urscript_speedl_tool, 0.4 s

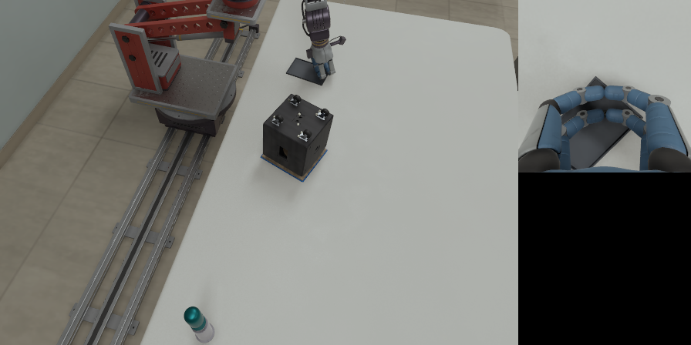R 245 994 1093, 22 97 6, 28 0 -96, 0, tips 19 -7 130, 18 7 130, -18 9 131, -18 -9 131. Base. Camera 1001, 0 84 54, 100 0 0

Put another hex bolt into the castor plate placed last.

speedl(in_tool([0.007, 0.011, -0.061, -0.09, -0.02, 0.07]), a=5)
rq_move(255)
set_thumb([0.000, 0.000, 0.000])
set_index([0.000, -0.003, -0.002])
set_middle([0.000, -0.005, -0.004])
set_ring([0.000, 0.005, -0.004])
set_base([0.000, 0.000, 0.000])
